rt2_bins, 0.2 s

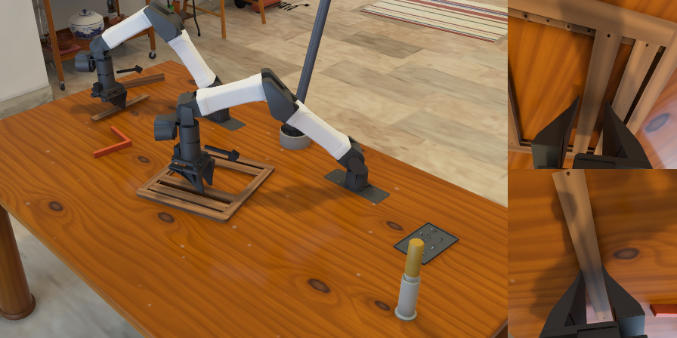R 266 -610 21, 0 0 -100, -10 99 0, 31. L 395 19 27, 0 0 -100, 95 32 0, 43. Camera 1321 1198 1026, -58 -61 -54, -72 69 -2

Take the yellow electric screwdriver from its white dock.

0 130 130 144 128 127 130 183 131 130 142 127 126 130 108
